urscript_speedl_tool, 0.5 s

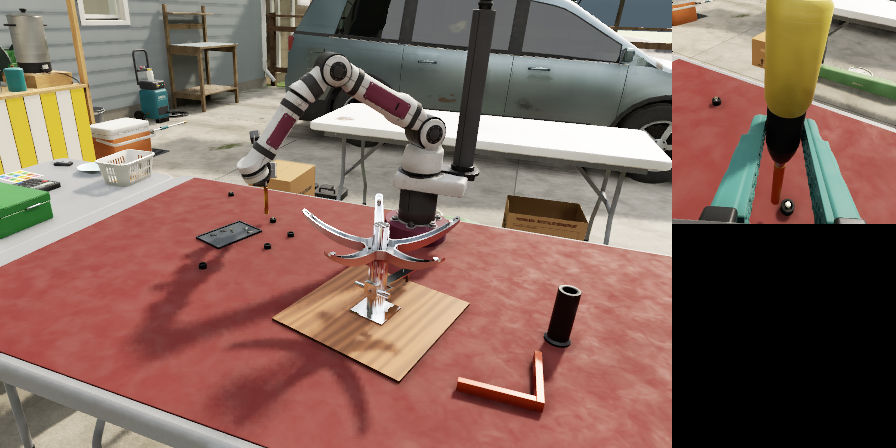R -183 405 1269, -2 33 94, 100 0 3, 29. Camera 557, 1 40 92, 100 -3 0

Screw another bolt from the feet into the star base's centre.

speedl(in_tool([-0.001, 0.033, 0.002, 0.00, 0.00, 0.00]), a=5)
rq_move(255)
